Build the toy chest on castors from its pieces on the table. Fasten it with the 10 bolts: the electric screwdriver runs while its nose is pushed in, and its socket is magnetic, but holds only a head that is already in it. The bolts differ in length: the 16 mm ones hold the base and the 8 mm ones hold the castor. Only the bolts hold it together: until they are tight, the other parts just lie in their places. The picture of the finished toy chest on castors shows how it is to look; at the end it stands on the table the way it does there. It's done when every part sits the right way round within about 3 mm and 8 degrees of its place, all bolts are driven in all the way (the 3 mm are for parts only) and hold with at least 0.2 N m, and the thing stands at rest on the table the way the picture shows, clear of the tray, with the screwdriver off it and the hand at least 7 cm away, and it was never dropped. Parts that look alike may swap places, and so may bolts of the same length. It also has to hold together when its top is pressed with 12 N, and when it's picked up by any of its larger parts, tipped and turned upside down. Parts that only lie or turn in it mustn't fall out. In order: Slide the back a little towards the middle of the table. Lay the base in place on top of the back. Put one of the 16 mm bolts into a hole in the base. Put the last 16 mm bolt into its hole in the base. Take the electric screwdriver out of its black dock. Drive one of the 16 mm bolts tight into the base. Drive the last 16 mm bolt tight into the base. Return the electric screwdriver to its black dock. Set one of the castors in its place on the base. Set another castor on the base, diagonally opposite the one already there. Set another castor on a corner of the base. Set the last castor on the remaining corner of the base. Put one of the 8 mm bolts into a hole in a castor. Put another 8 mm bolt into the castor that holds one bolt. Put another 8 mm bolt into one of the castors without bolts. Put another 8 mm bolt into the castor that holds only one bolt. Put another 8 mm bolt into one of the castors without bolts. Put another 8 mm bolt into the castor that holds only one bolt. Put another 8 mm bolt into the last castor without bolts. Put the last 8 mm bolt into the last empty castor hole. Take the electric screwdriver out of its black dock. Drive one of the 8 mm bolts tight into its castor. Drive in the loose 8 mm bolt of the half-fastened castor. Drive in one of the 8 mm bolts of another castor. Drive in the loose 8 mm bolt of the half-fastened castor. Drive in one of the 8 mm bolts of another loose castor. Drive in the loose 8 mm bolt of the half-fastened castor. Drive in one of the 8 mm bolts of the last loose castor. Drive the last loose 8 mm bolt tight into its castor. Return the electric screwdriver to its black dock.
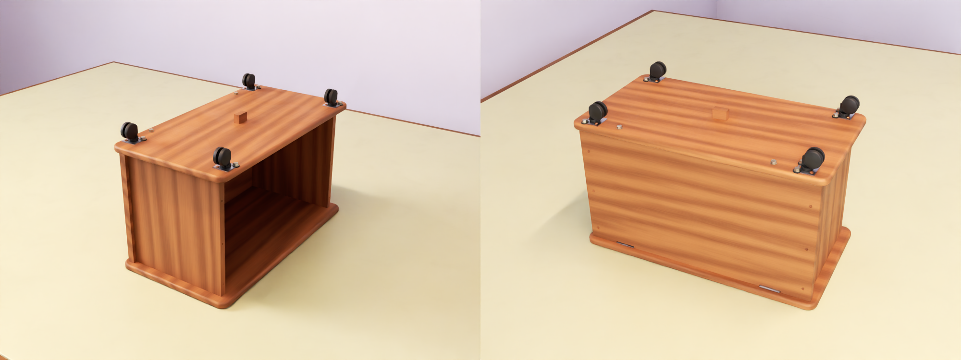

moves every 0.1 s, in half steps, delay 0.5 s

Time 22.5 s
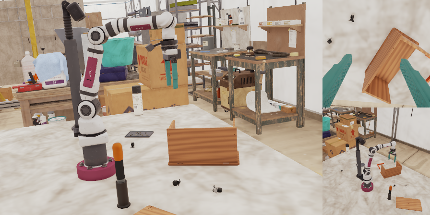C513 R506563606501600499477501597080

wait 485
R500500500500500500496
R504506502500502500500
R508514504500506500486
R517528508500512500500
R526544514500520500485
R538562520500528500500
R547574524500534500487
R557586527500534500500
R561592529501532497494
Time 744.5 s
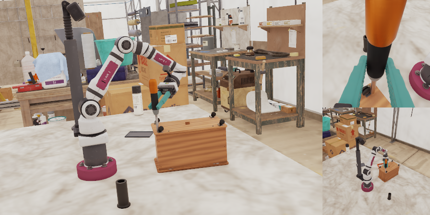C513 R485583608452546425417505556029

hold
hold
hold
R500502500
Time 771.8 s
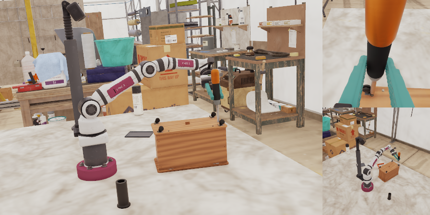C513 R552578614510545411400504491029

R501494490500500500500
hold
hold
hold
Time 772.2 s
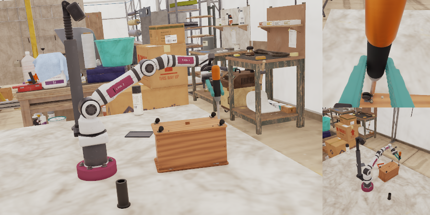C513 R552574610509546412400504492029

hold
hold
hold
hold
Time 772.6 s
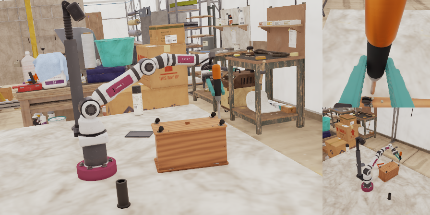C513 R552574608509547412400504492029

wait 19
R500500500
R498504501
R494510502
R492516503
R491520501
R494520502
R498516501
R500512500
hold
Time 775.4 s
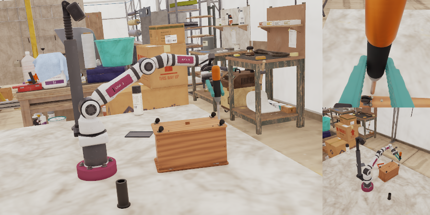C513 R551575609510546412400505492029

hold
hold
hold
hold
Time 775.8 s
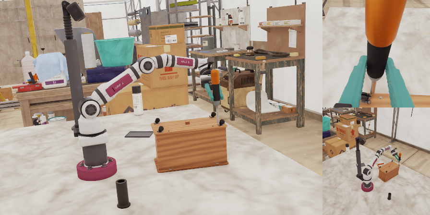C513 R551579609509546412400504492029

hold
R500500500
hold
R500500500
R500502500
hold
R500502500
R500502500
hold
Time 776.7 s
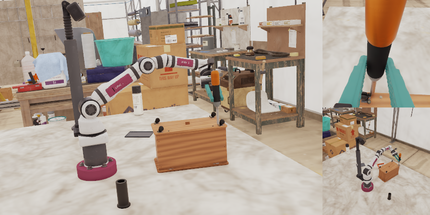C513 R551580609509547412400504492029

hold
R501500502
R503500501
R503500501
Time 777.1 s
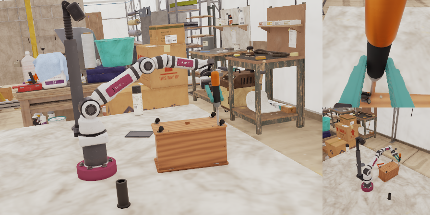C513 R551580609509547412400504492029

R503500501
hold
hold
hold
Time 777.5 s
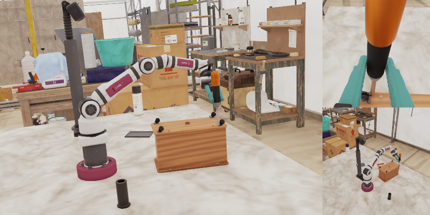C513 R551580609509546412400504492029

R503498501
R503496501
R500492500
R500488500
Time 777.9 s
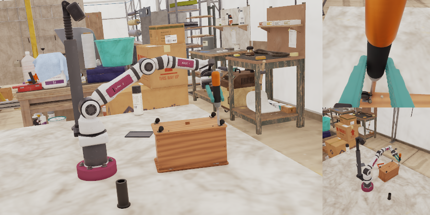C513 R551580609509546412400504492029

R500486500
R502480499
R502474496500500500500
R502476496
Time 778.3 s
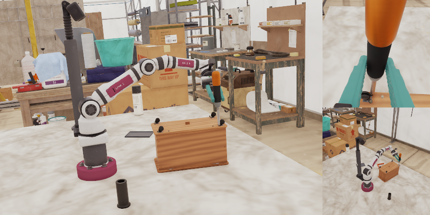C513 R552580609509547412400504492029

R503480498
hold
R500494500
hold
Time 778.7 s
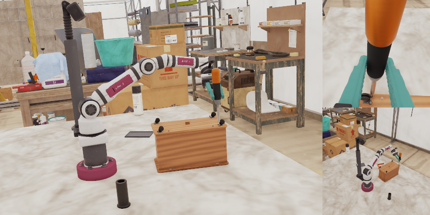C513 R552577609509547412400504492029

hold
hold
hold
hold
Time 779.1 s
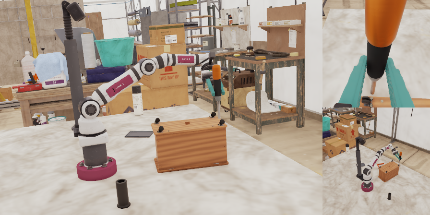C513 R552574608509547412400504492029

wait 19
R500500500
R501504502
R499508503
R499514506
R499516506
R499518503
R501516502
R501512502
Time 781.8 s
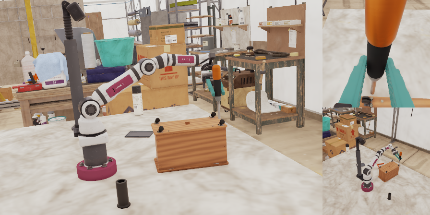C513 R552574608509547412400504492029

R501508502
R500506500
hold
hold
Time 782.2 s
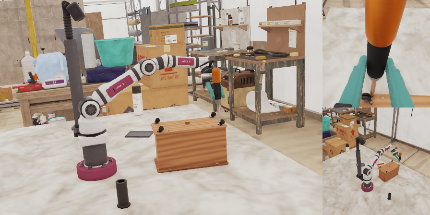C513 R552578609509547412400504492029

hold
hold
hold
hold
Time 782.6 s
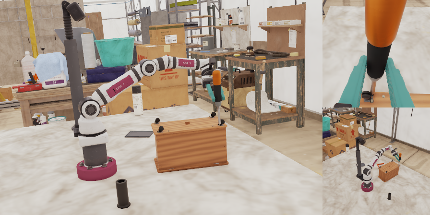C513 R552580609509547412400504492029

hold
hold
hold
hold
R499500503
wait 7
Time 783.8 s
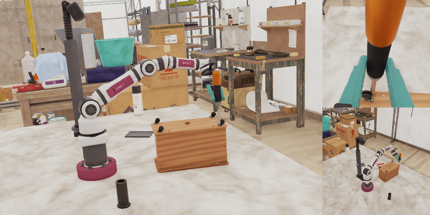C513 R552580610509547412400504492029

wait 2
R500500500
R500502500
R500502500
R500502500
R500504500
hold
R498506501
R498506501
R500506500
R500506500
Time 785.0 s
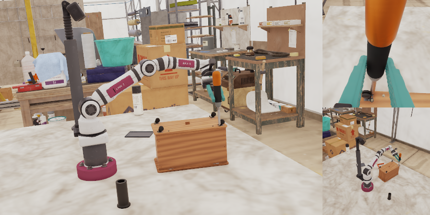C513 R552580610509547412400504492029

hold
hold
hold
hold
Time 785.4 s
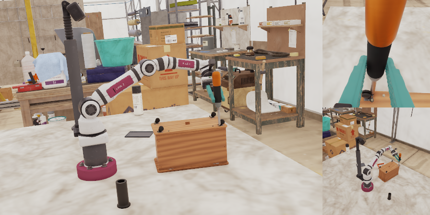C513 R552581610510546412400505491029

hold
hold
hold
hold
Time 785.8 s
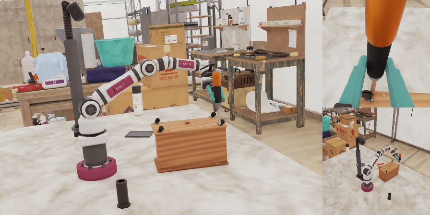C513 R552581610510546412400504492029

hold
hold
hold
hold
